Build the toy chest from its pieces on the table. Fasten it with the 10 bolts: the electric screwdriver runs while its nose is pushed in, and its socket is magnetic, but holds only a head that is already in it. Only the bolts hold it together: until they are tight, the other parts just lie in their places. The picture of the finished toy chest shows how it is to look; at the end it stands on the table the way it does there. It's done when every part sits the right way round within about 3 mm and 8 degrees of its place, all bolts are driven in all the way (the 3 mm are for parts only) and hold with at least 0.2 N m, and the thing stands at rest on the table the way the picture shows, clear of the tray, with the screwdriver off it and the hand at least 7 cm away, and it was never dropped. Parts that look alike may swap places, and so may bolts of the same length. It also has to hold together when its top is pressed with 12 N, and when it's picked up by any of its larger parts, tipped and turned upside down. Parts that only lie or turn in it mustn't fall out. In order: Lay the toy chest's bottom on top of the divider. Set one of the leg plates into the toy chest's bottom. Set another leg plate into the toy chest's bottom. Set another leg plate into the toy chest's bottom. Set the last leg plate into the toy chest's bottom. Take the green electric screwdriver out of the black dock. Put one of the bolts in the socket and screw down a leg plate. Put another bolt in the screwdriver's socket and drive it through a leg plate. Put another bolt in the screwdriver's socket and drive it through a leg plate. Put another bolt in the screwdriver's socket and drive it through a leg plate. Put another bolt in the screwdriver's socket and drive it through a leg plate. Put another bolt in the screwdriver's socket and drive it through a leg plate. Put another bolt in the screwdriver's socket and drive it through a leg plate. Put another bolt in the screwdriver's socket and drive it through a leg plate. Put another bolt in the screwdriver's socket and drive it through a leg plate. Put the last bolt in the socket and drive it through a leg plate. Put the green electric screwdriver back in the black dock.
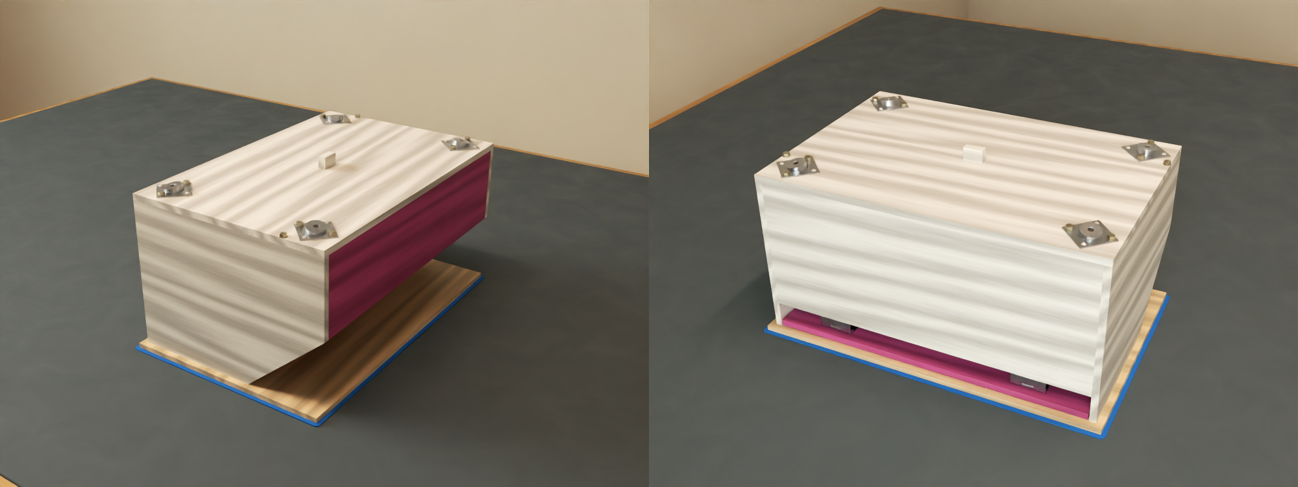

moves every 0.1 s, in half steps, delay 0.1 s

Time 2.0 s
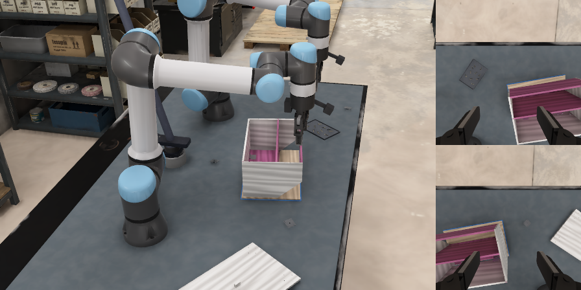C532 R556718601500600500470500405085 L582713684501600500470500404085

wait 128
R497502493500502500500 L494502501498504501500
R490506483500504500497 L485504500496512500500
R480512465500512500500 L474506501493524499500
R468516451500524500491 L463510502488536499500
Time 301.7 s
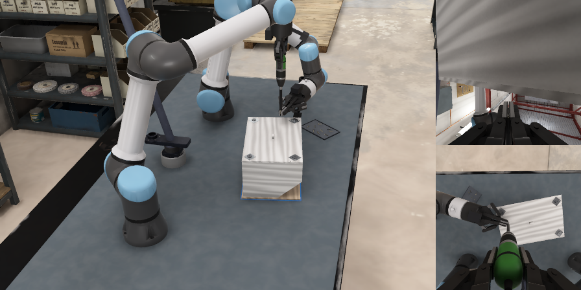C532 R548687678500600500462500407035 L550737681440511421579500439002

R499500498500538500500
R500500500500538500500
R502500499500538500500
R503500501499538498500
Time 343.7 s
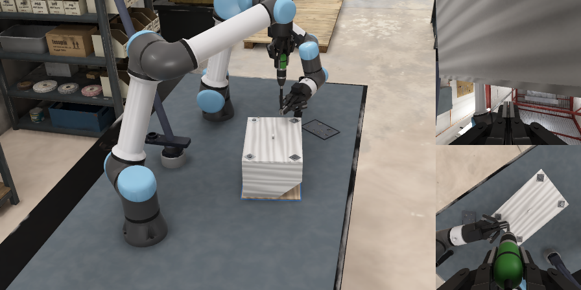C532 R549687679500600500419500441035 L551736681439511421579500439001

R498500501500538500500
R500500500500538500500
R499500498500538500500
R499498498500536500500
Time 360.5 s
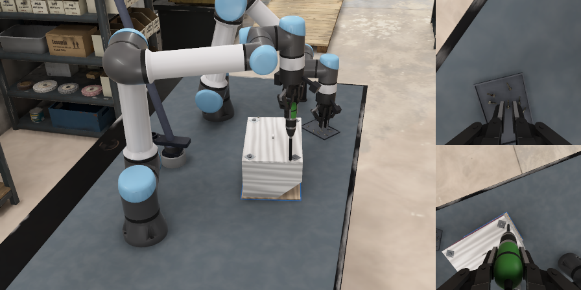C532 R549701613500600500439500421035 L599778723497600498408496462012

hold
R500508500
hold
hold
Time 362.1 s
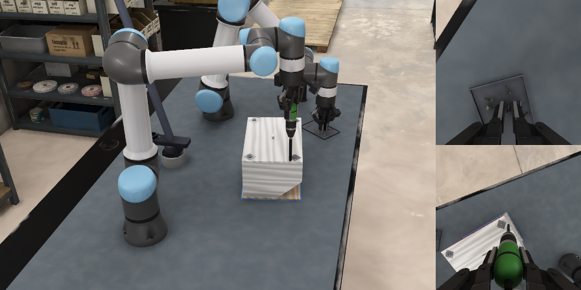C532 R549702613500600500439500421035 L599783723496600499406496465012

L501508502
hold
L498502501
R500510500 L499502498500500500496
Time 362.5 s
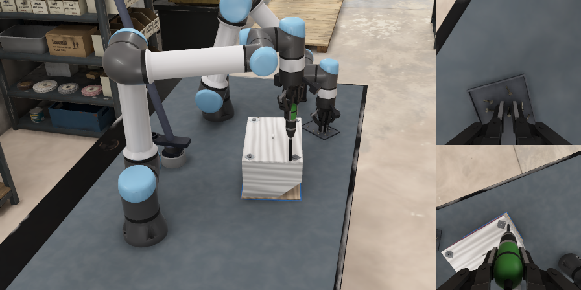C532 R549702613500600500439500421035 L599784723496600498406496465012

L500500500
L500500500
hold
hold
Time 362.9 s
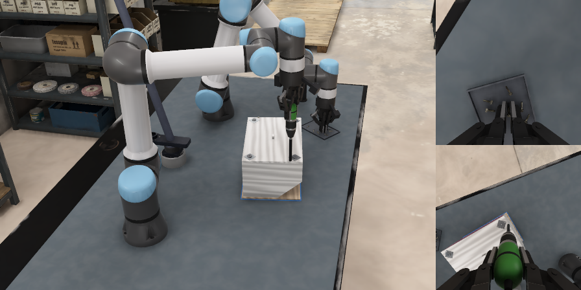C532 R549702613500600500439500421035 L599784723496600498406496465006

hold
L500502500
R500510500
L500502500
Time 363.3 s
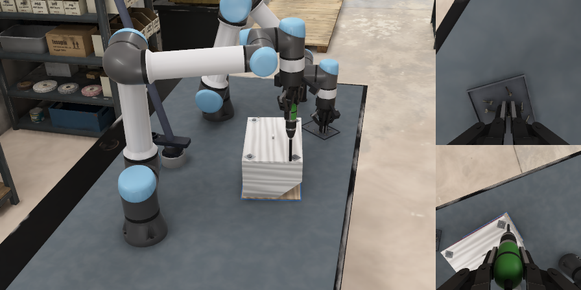C532 R549703613500600500439500421035 L599784723496600498406496465006

hold
hold
hold
hold
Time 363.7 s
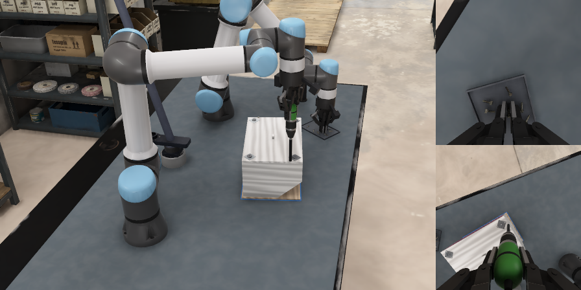C532 R549703613500600500439500421035 L599784723496600499406496465006

hold
R500510500
L500502500500500500494
hold
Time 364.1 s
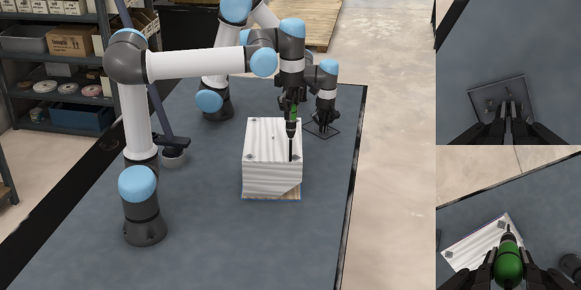C532 R549703613500600500439500421035 L599784723497600499406496465002

hold
hold
hold
hold
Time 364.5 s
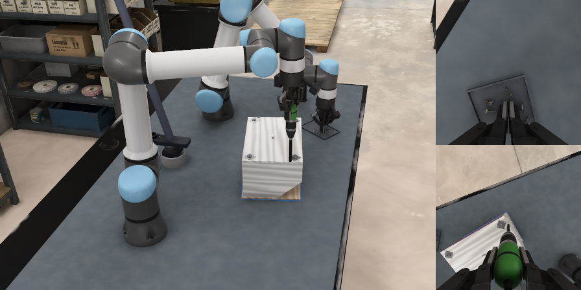C532 R549703613500600500440500420035 L599784723497600499406496465002

hold
hold
hold
hold
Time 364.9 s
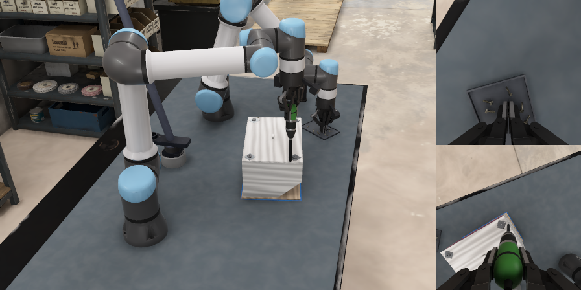C532 R549703613500600500439500421035 L599784723497600499406496465002

hold
hold
hold
hold
hold
hold
R500510500
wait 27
L500500500
R500506500 L497492499498496501500
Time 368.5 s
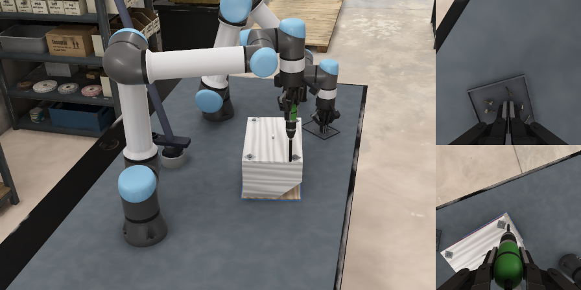C532 R549703613500600500439500421035 L599784723496600499406496465002

R500500500 L496480495497492503500
R500494500 L492466493492482510500
R500490500 L486456489487470515500
R500484500 L482446484482458524500
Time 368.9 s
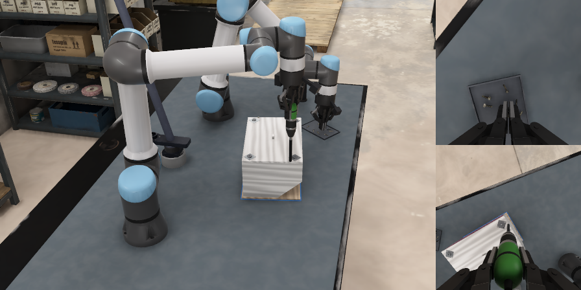C532 R549702613500600500439500421035 L597778722491599492412489453002

R500476500 L476442481479448532500
R500476504 L468440475480442538500
R500480513500498500500 L463444473480442542500
R499478527500494500500 L460448470482444546500
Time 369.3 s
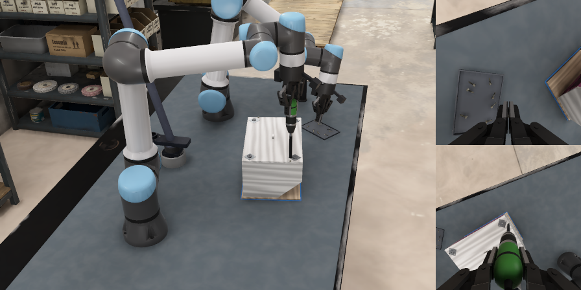C532 R549697614501600500440500420035 L590766716475592472443462427002

R498476543500490500500 L460448470483444550500
R498472558500484500500 L458452467487446552500
R497470570500480500500 L457454465489450556500
R495472575501476502500 L455458466492454559500
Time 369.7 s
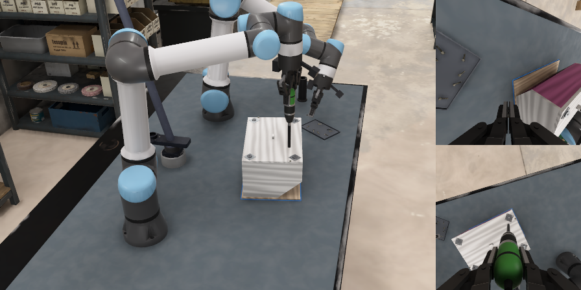C532 R549692626501600499449500414035 L581755709459576450493443418002

R495474579500472500500 L455460466494456562500
R496478581500470500500 L455460461495460564500
R496480581500472500500 L455460461495464566500
R496482586503472501500 L455462459497468570500
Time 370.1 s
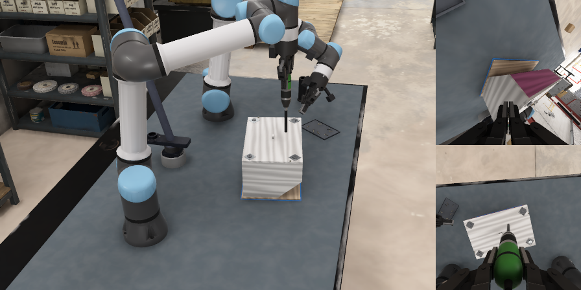C532 R548687644501600499468499405035 L571747701447553434543450425002

R497484588503470501500 L456464458500472571500
R498488585501472502500 L456466457500476571500
R495488579500474500500 L455470455501482568500
R496492572502478499500 L454478453500486557500
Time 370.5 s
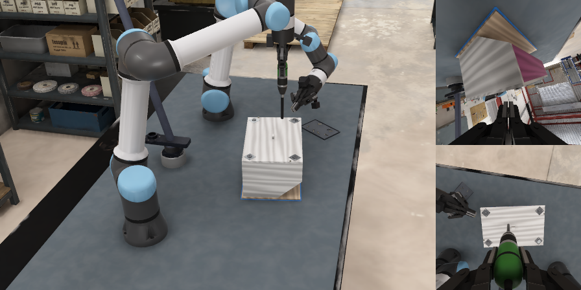C532 R547684662500600499489499401035 L561739692440525424574481436002

R497494565502484499500 L457482454501490544500
R499500551500490500500 L464488460500494529500
R500500538500494500500 L469494466499498516500
R500502524 L477500475499500507500
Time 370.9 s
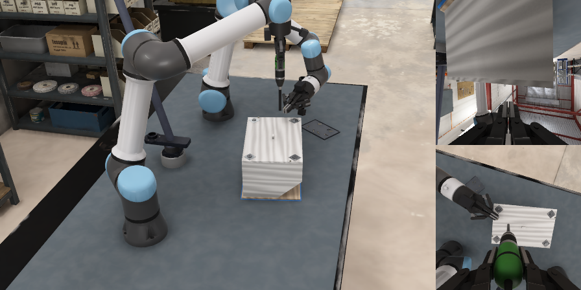C532 R547684674501600499498499400035 L553737683440512421579499439002

R500502513 L486502484
L495500494
L498500496
R500498500
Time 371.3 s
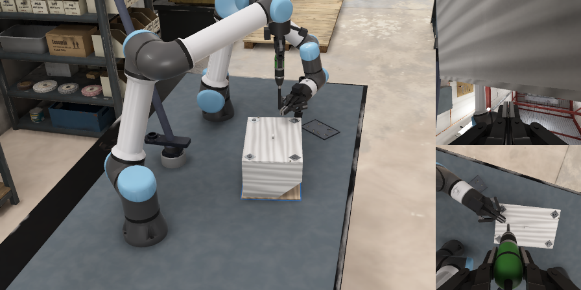C532 R546685675500600499498499400035 L551737681439511421579500439002

L500500500
hold
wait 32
R503498503
R506500508
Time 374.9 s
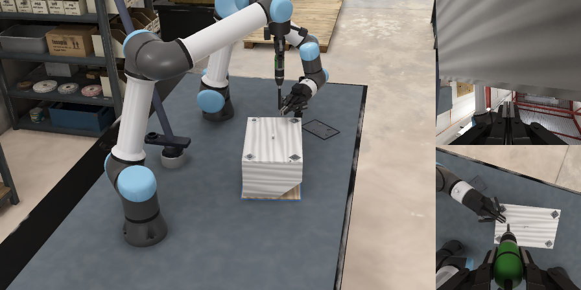C532 R547684676501600499498499400035 L551737681439511421579500439002

R510504513
R512508516
R509508514
R503504507
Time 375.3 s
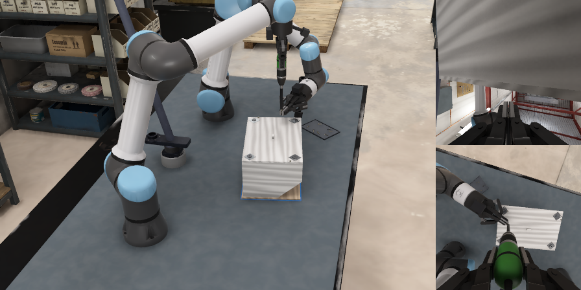C532 R549686679500600499498499400035 L551737681439511421579500439002

hold
hold
R500498500
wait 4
R500500500
R500502500
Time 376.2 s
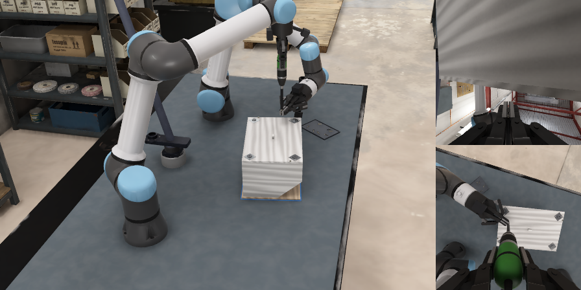C532 R549687679500600499498499400035 L551737681439511421579500439002

R500504500500504500500
R500504500500520500500
R500504500500532500500
R500504500500538500500
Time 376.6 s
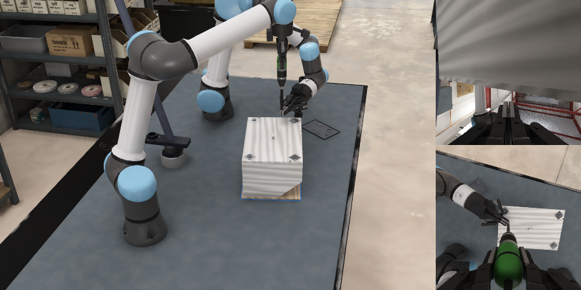C532 R549687679500600500488500401035 L551737681439511421579500439002

R500502500500540500500
R500500500500538500500
R500502500500538500500
R500502500500538500500
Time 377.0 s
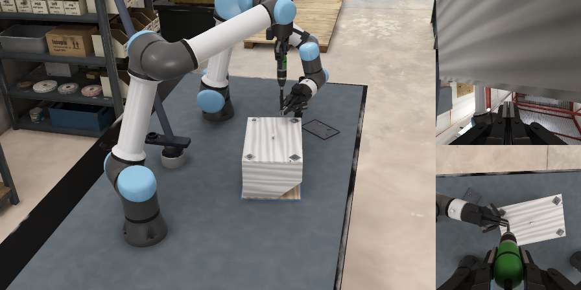C532 R549687679500600500460500408035 L551737681439511421579500439001

R500500500500540500500
R502500499500540500500
R503500501500538500500
R501502502500538500500
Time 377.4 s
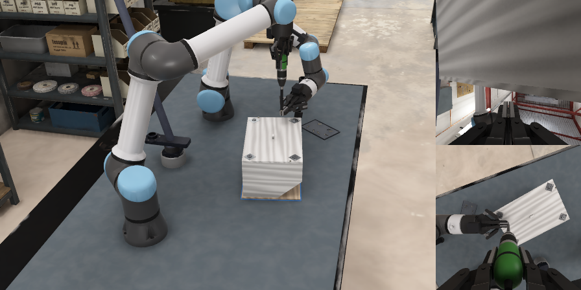C532 R549687679500600500435500424035 L551737681439512421579500439002

R499500503500538500500
R500500500502538499500
R500500500502538499500 L500498500
R500500500500538500500
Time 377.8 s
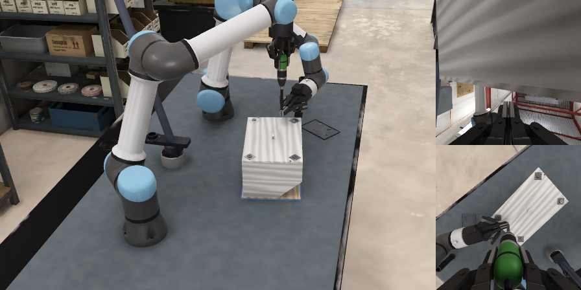C532 R549687679500600500416500446035 L551737681439511421579500439001

R500500500500538500500
R500500500502538499500
R500500500500532500500
R501500502500510500500
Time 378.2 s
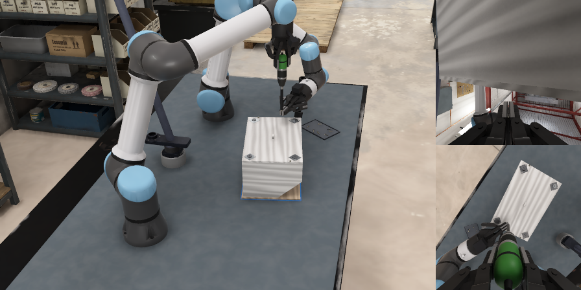C532 R549687679500600500404500472035 L551737681439511421579500439002

R500500500500492500500
R500500500502496499500
R500500500502504499500
R501500502500502500500
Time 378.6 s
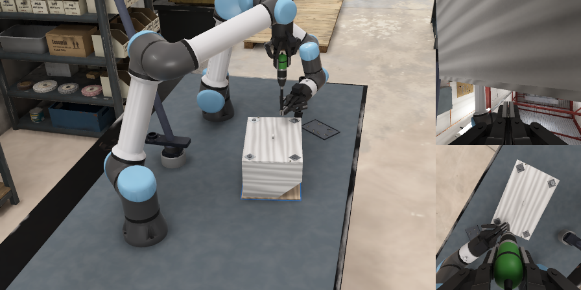C532 R549687679500600500404500473035 L551737681439511421579500439002

R501500502500496500500
hold
R500500500502498499500
hold
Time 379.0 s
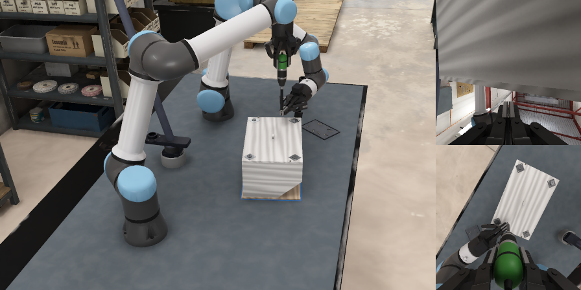C532 R549687679500600499404500472035 L551737681439511421579500439002

hold
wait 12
R500500500502498499500
R500500500502492499500
R500500500500490500500
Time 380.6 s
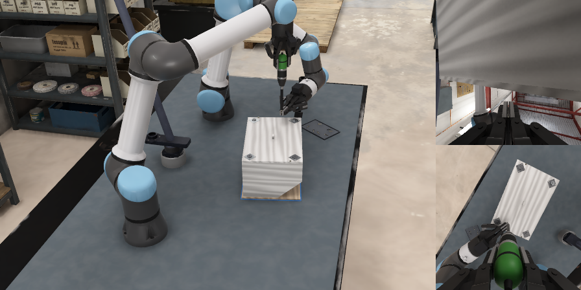C532 R549687679500600500405500470035 L551737681439511421579500439002

R501502502
R501502502502502499500
R500502500502512499500
R500502500502516499500
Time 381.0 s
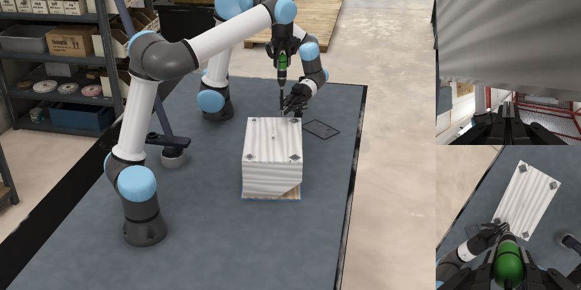C532 R549687679500600499405500469035 L551737681439511421579500439002

hold
R500500500500500500500
R500500500500490500500
R502502499502488499500
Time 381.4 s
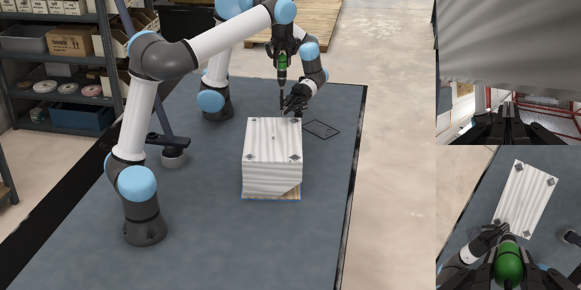C532 R549687679500600499404500473035 L551737681439511421579500439002

R502502499502492499500
R503502501500500500500
R501502502500506500500
hold
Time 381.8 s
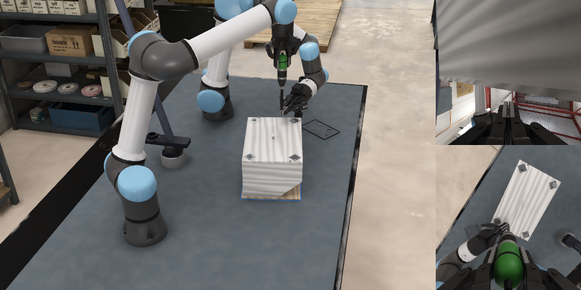C532 R549687679500600499405499469035 L551737681439512421579500439002

R498500501501504497500
hold
R500500500502500499500
hold
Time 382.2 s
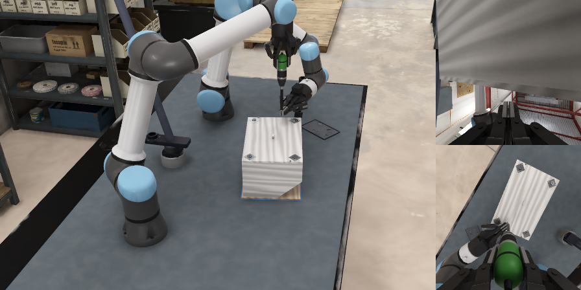C532 R549687679500600499404500471035 L551737681439511421579500439002

hold
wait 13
R500496500
R500492500
R495486494
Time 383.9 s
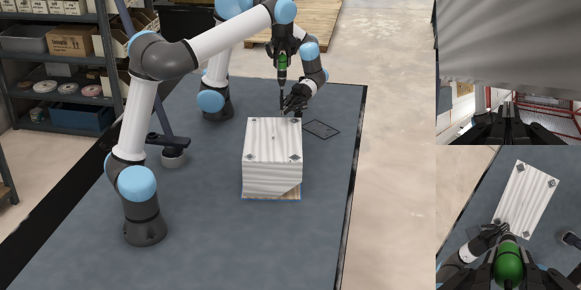C532 R549687679500600500404500471035 L551737681439511421579500439002

R490484487
R489486485
R490492487
hold
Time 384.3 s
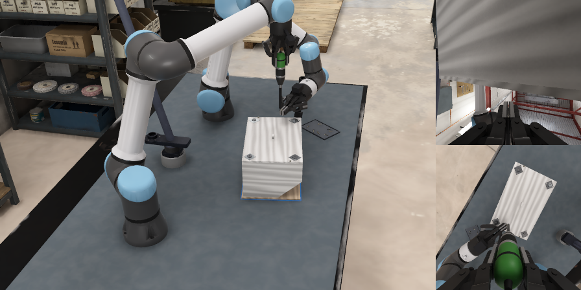C532 R547684676500600500404500471035 L551737681439511421579500439002

hold
hold
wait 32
R502500504
R505502506
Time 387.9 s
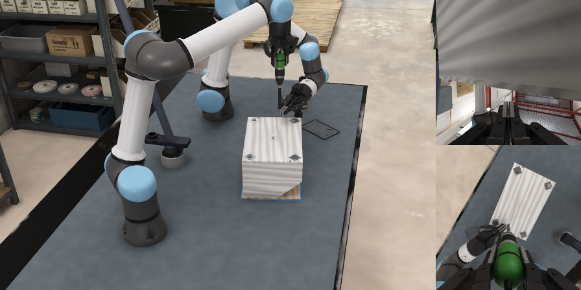C532 R547684676500600500404500471035 L551737681439511421579500439002

R510506508
R511508510
R509508509
R503504505
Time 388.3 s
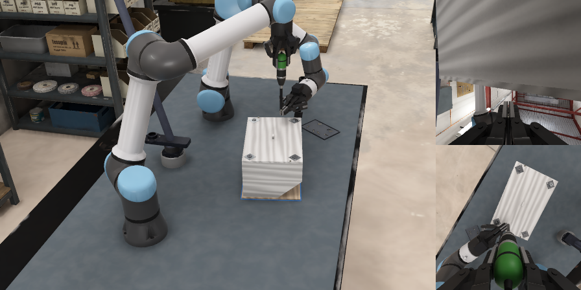C532 R549686678500600500404500471035 L551737681439511421579500439002

R501502502
hold
hold
hold
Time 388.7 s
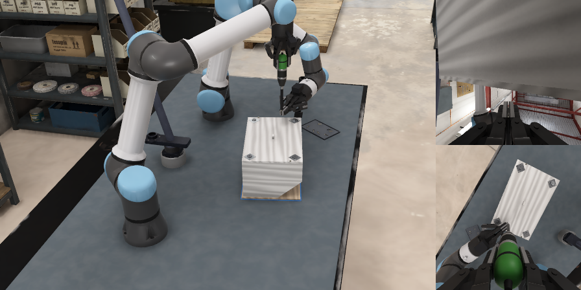C532 R549687678500600500404500471035 L551737681439511421579500439002

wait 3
R500500500
R500502500
R500504500500492500500
R500502500500476500500
R500500500500464500500
R500500500499462498500
R497502499499462498500
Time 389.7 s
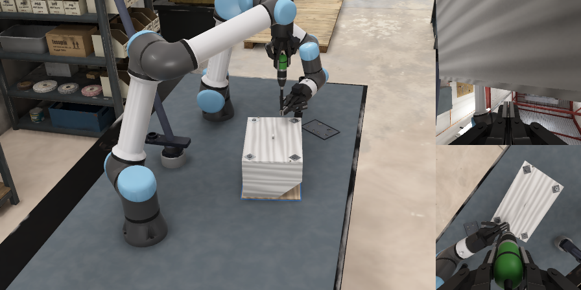C532 R549687678500600500412500453035 L551737681439511421579500439001

R499500498500462500500
R499500498498460501500
R500500500498462501500
R500498500500462500500
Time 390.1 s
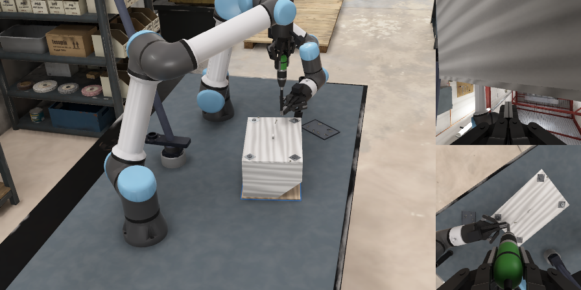C532 R549688678500600500429500430035 L551737681439511421579500439000

R500498500500500500500 L500500500
hold
hold
hold
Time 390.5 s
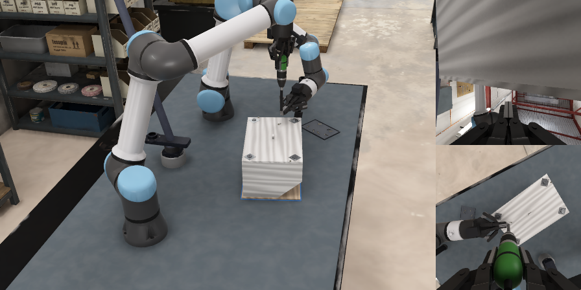C532 R549688678500600499431500427035 L551737681439511421579500439000

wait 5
L501500502
L502500504500500500514
L504498505500500500513
R500494500 L504498505
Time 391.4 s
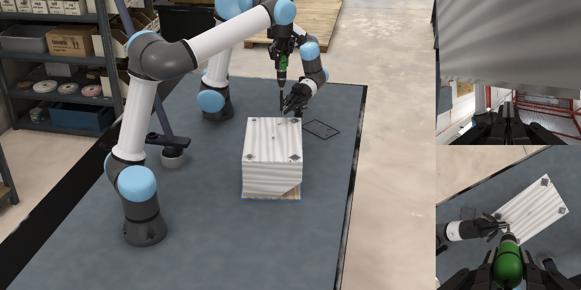C532 R549688678500600499431500427035 L551736681439511421579500439012

R500490500 L504498505
R500486500 L504500505
R500482500
R500480500
